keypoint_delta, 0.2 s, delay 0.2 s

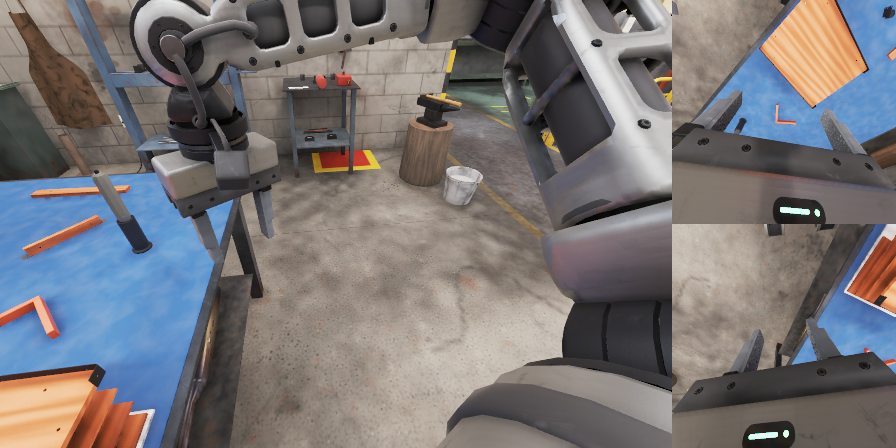R -120 226 257, 0 100 0, -73 0 -68, 60. L -388 39 116, 0 100 0, -74 0 -68, 110. Base. Head -35 38. Camera 1268, 0 62 79, 100 0 0

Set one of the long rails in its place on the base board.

R498500499497501501498500500 L498500496501500499499500501 B500500639
